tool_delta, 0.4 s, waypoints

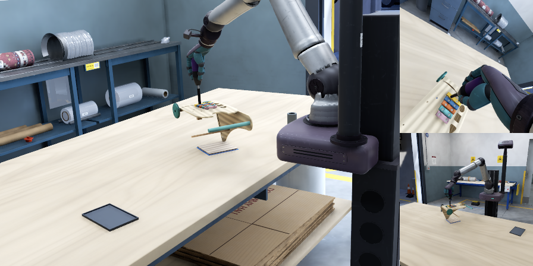R -35 339 1906, -1 100 -1, -58 1 82, 26, tips 15 25 124, 20 64 126, 4 66 125, -13 59 122, -28 61 109. Base. Camera 622, -2 28 96, 100 6 0

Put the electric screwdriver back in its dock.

R500499498500499495485t503537485i500481493m501488495r500500500l500500500 B500500500
